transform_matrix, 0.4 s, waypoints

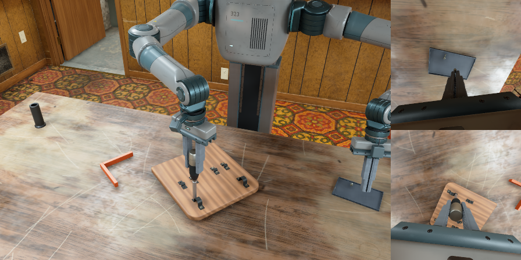R 731 -18 168, 0 0 -100, -37 -93 0, 31. L 520 502 45, 28 5 -96, -17 99 1, 3. Base. Camera 1486 259 857, -77 -28 -57, -33 94 -1
right matrix: 0.930 -0.367 -0.002 0.731 -0.367 -0.930 -0.001 -0.018 -0.002 0.002 -1.000 0.168; gripper: 0.031
left matrix: -0.944 -0.167 0.283 0.520 -0.159 0.986 0.053 0.502 -0.288 0.005 -0.958 0.045; gripper: 0.003
base: 0.000 0.000 0.000

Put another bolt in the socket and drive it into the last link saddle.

right matrix: 0.930 -0.367 -0.007 0.731 -0.367 -0.930 -0.003 -0.018 -0.006 0.005 -1.000 0.160; gripper: 0.022
left matrix: -0.862 -0.507 -0.004 0.534 -0.507 0.862 0.001 0.433 0.003 0.003 -1.000 0.075; gripper: 0.000
